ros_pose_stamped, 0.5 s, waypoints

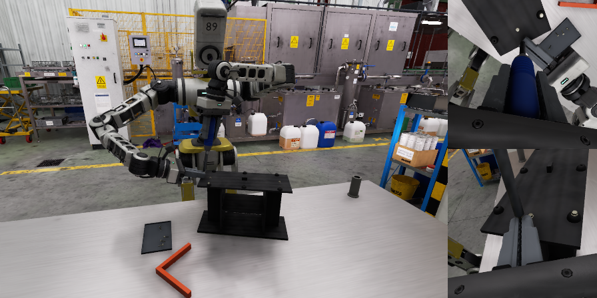R 442 -92 203, -7 95 -30, 100 8 0, 2. L 440 -60 346, -1 -16 -99, 50 -85 14, 29. Base. Camera 1197 -186 570, -92 21 -34, 22 97 1
right_pose: {position: {x: 0.4421, y: -0.0920, z: 0.2026}, orientation: {x: -0.548, y: -0.594, z: -0.401, w: 0.432}}
right_gripper: {position: 0.0018}
left_pose: {position: {x: 0.4397, y: -0.0595, z: 0.3463}, orientation: {x: 0.962, y: 0.260, z: -0.025, w: 0.078}}
left_gripper: {position: 0.0295}
base: {forward: 0.0000, left: 0.0000, turn_left: 0.000}

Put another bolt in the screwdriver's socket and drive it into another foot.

right_pose: {position: {x: 0.4421, y: -0.0919, z: 0.1997}, orientation: {x: -0.549, y: -0.595, z: -0.398, w: 0.431}}
right_gripper: {position: 0.0004}
left_pose: {position: {x: 0.4398, y: -0.0598, z: 0.3422}, orientation: {x: 0.962, y: 0.260, z: -0.025, w: 0.078}}
left_gripper: {position: 0.0004}
base: {forward: 0.0000, left: -0.0001, turn_left: 0.000}
